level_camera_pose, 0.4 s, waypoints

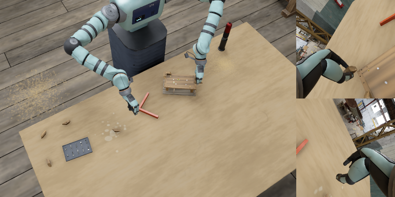R -82 1343 733, -9 97 -23, 68 -11 -72, 17, tips 12 19 104, 12 60 105, 5 37 63. L 286 1360 940, 1 100 0, -7 0 100, 5, tips 12 -27 104, 13 -52 105, 6 -38 53. Base. Camera 1492, 0 86 52, 100 0 0
R479836433491597477568489428017t500500500i500500500m500500500 L571840485501600500493500600005t500500500i500500500m500500500 B500500500

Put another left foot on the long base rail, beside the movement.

R469842428473595482546496412018i500501500m500500499 L566848482500600500508500600000t501491498i501509497
